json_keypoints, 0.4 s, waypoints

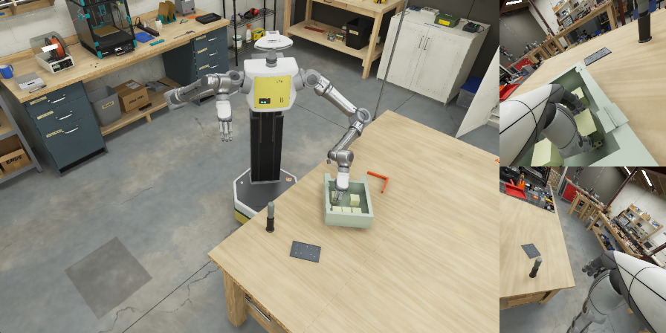R 576 -277 521, 0 0 -100, 100 0 0, 104, tips 9 -10 133, 25 112 135, 7 113 135, -11 113 131. L 631 312 56, -1 -8 -100, -99 17 -1, 40, tips 14 -23 134, 26 -79 135, 8 -80 135, -12 -47 60. Base. Camera 1958 -278 1554, -73 5 -68, 9 100 -1
{"right": {"points": [576.0, -276.5, 641.0, 514.1, -276.7, 521.0, 637.8, -276.7, 521.0], "thumb": [8.8, -9.9, 133.1], "index": [24.9, 112.3, 134.9], "middle": [6.5, 112.7, 135.3], "ring": [-11.4, 113.1, 131.3]}, "left": {"points": [631.7, 321.2, 175.2, 601.3, 317.0, 55.3, 660.8, 306.7, 55.8], "thumb": [14.0, -22.7, 133.6], "index": [26.4, -78.8, 135.3], "middle": [8.1, -79.7, 135.4], "ring": [-11.6, -47.1, 60.0]}, "base": [0.0, 0.0, 0.000]}

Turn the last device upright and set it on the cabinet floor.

{"right": {"points": [576.4, -276.0, 640.9, 514.4, -276.2, 521.0, 638.1, -276.2, 520.9]}, "left": {"points": [631.6, 321.0, 167.2, 608.4, 315.7, 47.3, 653.7, 307.9, 47.7], "thumb": [11.0, -61.6, 119.6], "index": [23.8, -59.8, 130.3], "middle": [6.7, -59.7, 128.4], "ring": [-11.6, -47.2, 60.0]}}
